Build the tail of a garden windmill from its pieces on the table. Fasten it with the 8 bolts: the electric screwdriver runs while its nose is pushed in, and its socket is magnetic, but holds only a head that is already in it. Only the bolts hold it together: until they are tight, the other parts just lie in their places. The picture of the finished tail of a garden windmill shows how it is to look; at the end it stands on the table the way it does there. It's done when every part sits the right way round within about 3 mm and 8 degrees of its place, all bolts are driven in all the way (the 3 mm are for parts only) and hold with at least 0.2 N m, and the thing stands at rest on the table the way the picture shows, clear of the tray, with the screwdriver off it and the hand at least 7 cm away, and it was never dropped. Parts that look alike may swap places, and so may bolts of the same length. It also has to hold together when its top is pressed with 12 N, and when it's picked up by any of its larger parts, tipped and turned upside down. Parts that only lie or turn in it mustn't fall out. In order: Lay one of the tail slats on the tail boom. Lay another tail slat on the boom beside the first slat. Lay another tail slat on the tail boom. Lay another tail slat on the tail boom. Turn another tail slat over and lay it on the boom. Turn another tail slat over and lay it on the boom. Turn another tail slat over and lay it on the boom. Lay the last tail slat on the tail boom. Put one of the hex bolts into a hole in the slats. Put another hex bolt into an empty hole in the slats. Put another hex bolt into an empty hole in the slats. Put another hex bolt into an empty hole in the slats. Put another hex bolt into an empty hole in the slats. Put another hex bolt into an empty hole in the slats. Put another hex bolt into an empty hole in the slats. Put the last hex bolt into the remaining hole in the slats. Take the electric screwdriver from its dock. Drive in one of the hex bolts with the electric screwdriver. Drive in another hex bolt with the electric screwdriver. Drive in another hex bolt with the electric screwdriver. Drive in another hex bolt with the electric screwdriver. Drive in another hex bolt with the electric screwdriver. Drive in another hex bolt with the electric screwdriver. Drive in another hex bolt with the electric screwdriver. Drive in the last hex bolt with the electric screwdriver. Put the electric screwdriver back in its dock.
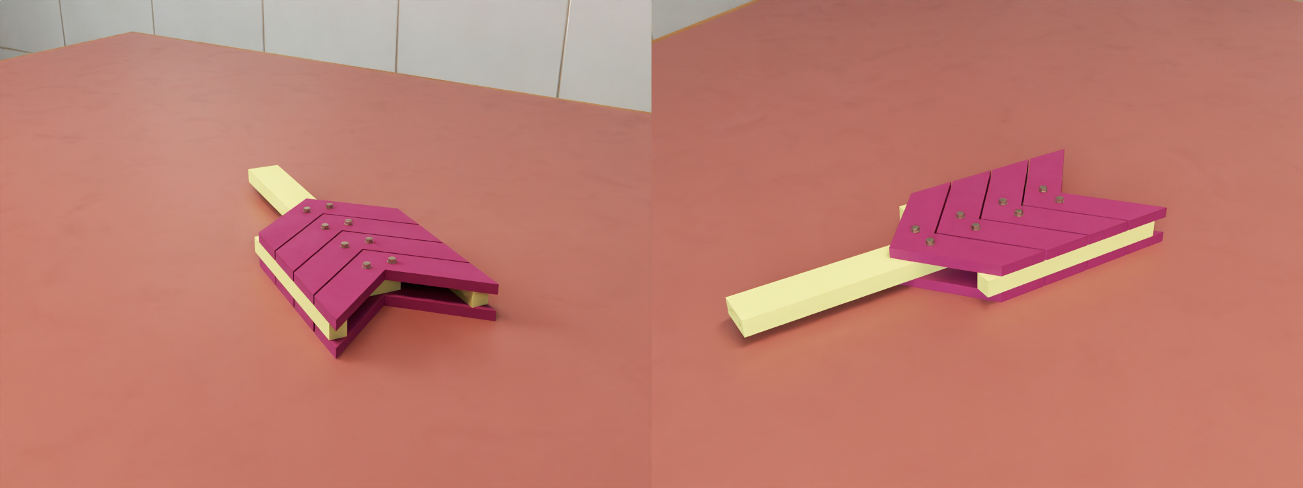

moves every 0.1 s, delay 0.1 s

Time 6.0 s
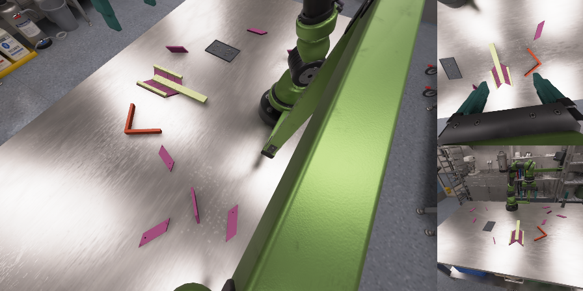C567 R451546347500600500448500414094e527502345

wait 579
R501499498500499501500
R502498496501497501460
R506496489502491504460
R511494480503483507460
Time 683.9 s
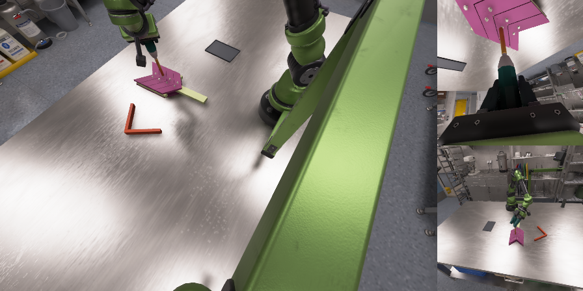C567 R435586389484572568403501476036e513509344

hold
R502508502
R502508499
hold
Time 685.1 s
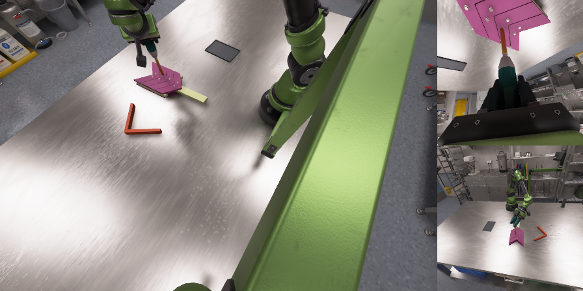C567 R435586389484572568403502476035e513510344

hold
hold
hold
R500505500
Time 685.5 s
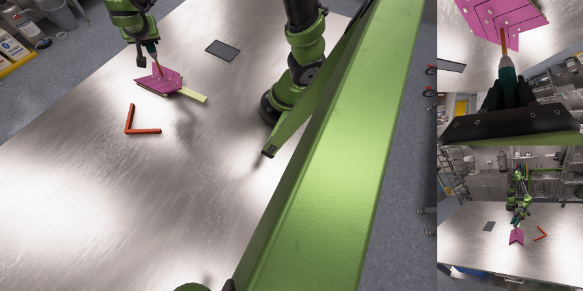C567 R435587389483572568403500476035e513510344

hold
hold
hold
hold
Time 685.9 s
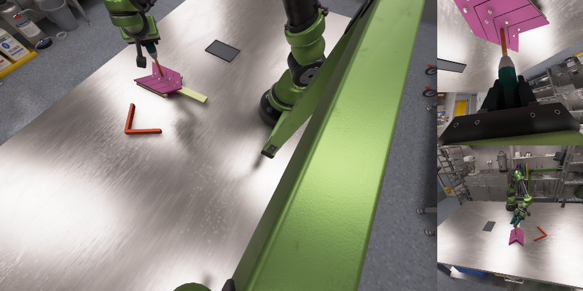C567 R435587389484572568403500476035e513510344

hold
hold
hold
hold
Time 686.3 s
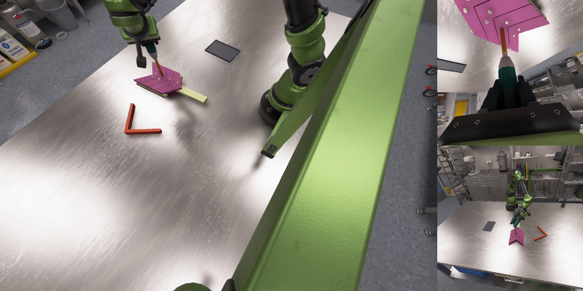C567 R435587389484572568403500476035e513510344

hold
hold
hold
hold
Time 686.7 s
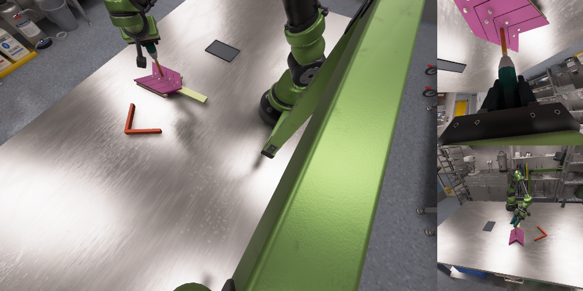C567 R435587389484572568403500476035e513510344

hold
hold
hold
hold
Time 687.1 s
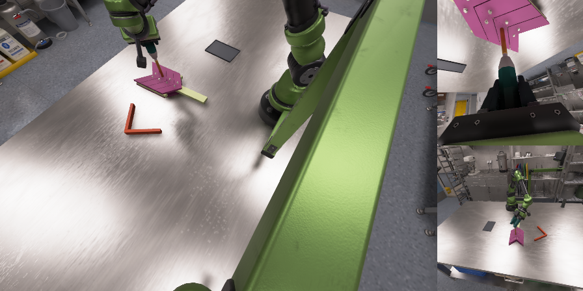C567 R435587389484572568403500476035e513510344

hold
hold
hold
R500504500
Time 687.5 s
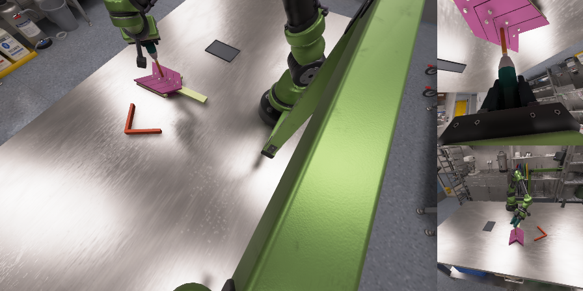C567 R435587389484572568403500476035e513510344

hold
hold
hold
hold
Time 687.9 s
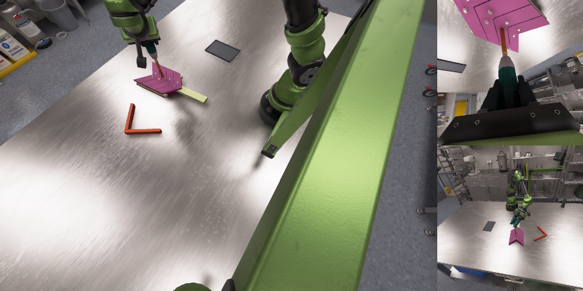C567 R435587389484572568403500476035e513510344

hold
hold
hold
hold
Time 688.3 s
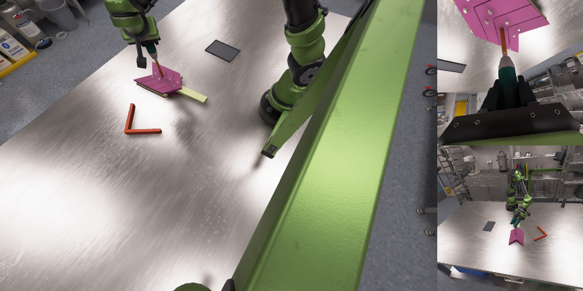C567 R435587389484572568403500476035e513510344

hold
hold
hold
hold
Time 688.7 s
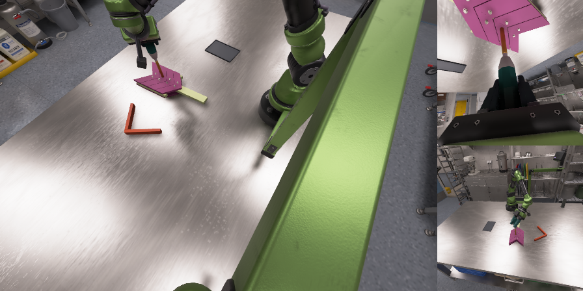C567 R435587389484572568403500476035e513510344

hold
hold
hold
hold
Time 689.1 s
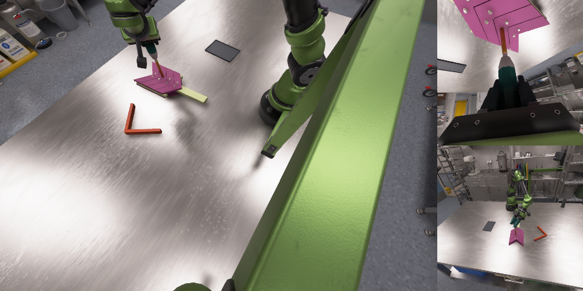C567 R435587389483572568403500476035e513510344

hold
hold
hold
hold
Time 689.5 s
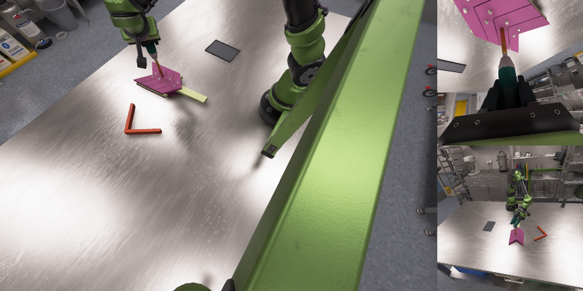C567 R435587389484572568403500476035e513510344

hold
hold
hold
hold
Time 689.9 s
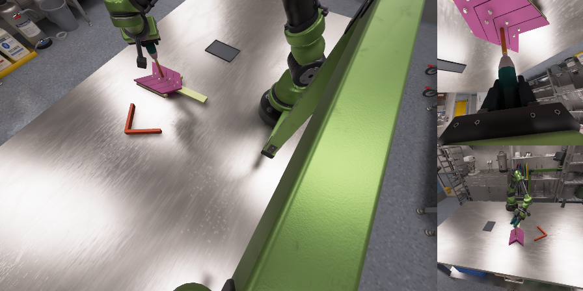C567 R435587389484572568403500476035e513510344

hold
hold
hold
hold
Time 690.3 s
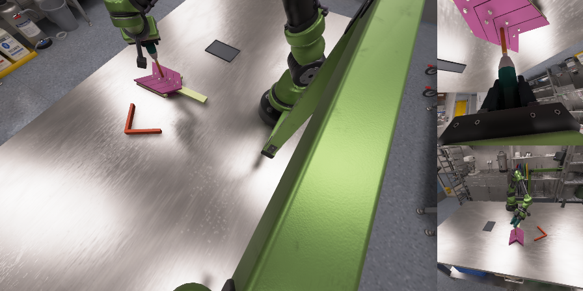C567 R435587389484572568403500476035e513510344

hold
hold
hold
hold
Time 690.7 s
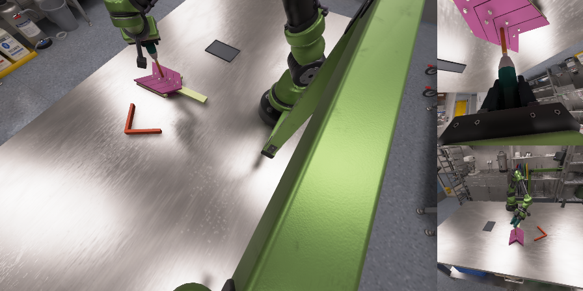C567 R435587389484572568403500476035e513510344

hold
hold
hold
hold
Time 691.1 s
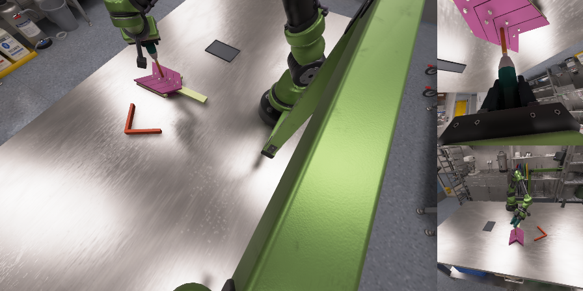C567 R435587389484572568403500476035e513510344

hold
hold
hold
hold
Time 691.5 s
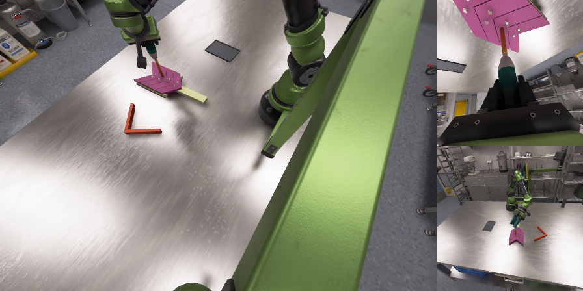C567 R435587389484572568403500476035e513510344

hold
hold
hold
hold
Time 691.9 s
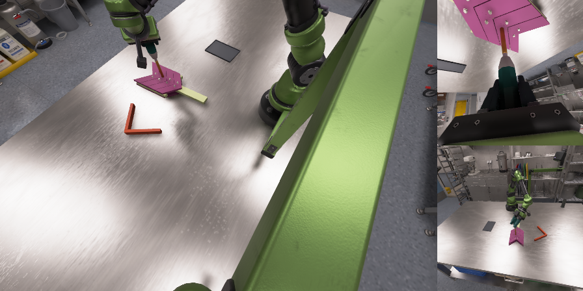C567 R435587389484572568403500476035e513510344

hold
hold
hold
hold
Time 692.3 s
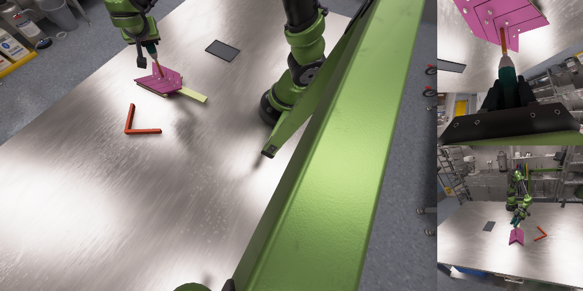C567 R435587389484572568403500476035e513510344

hold
hold
hold
hold
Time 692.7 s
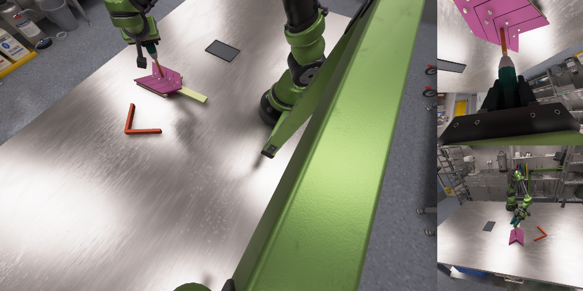C567 R435587389484572568403500476035e513510344

hold
hold
hold
hold
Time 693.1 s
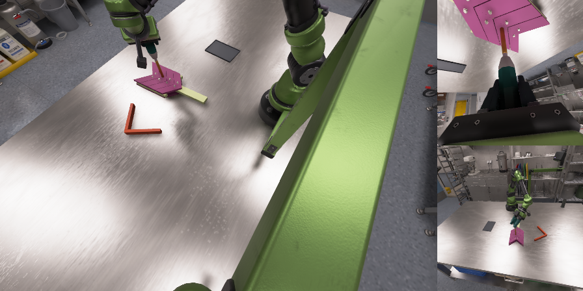C567 R435587389484572568403500476035e513510344

hold
hold
hold
hold
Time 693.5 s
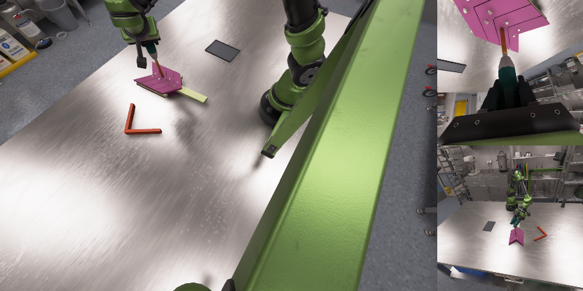C567 R435587389484572568403500476035e513510344

hold
hold
hold
hold
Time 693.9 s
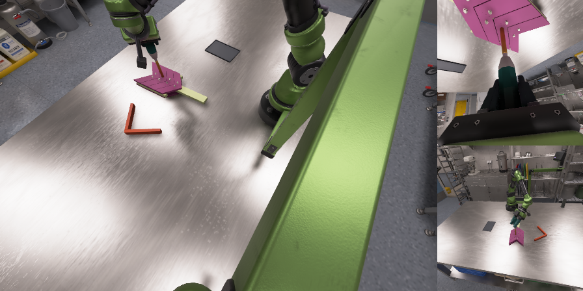C567 R435587389484572568403500476035e513510344

hold
hold
hold
hold
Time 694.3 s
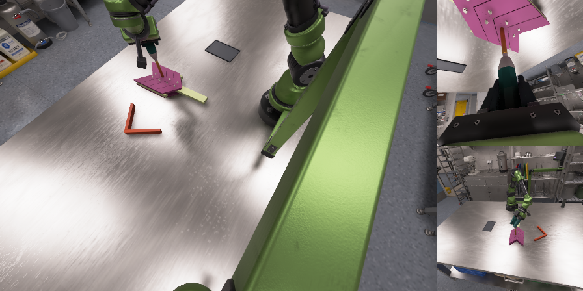C567 R435587389484572568403500476035e513510344

hold
hold
hold
hold
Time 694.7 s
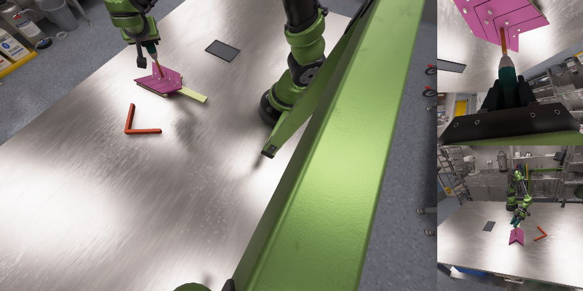C567 R435587389484572568403500476035e513510344

hold
hold
R500501500
R500499500
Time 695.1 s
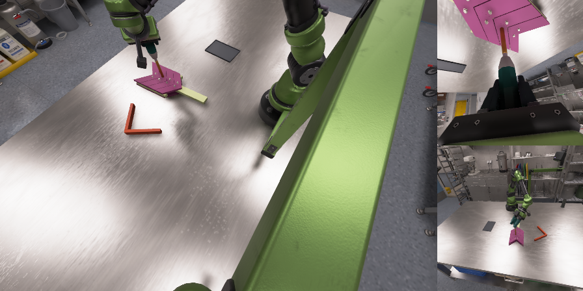C567 R435587389484572568403500476035e513510344

R499499505496500499500
R497501511492500498500
R496503516487500497500
R495504520485500497500
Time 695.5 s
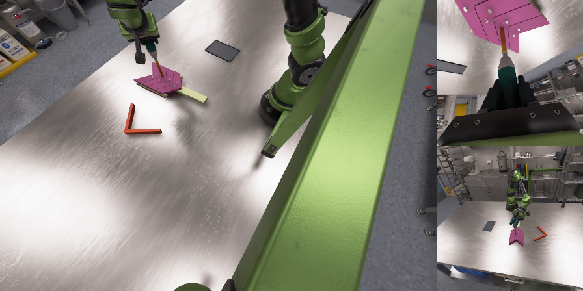C567 R434587391485576563403500476035e512510346

R495506521484500496500
R495506520484500497500
R496506517486500498500
R497504513490500498500
